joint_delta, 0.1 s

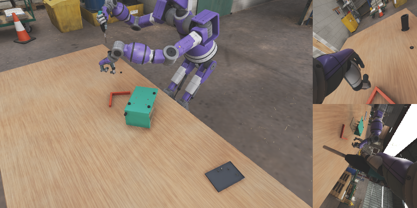R joints 57 60 13 106 94 -65 -97, 566 -361 356, 94 -6 -34, 6 100 0, 0, tips 64 96 79, 21 35 81, 5 31 73, -11 24 54. L joints 104 9 -56 55 73 -69 -25, 664 -33 151, 1 -2 -100, -50 87 -2, 13, tips 17 -27 107, 17 -67 108, 6 -43 74, -10 -40 66. Torso joints 362. Base. Camera 1089 1043 845, -45 -61 -65, -80 60 0

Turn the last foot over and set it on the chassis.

R503503497503499499507500t500499501i501500494m500500493r500503497 L498504501506500500502501t499500500i500500500m500500500r500500500 B496472500
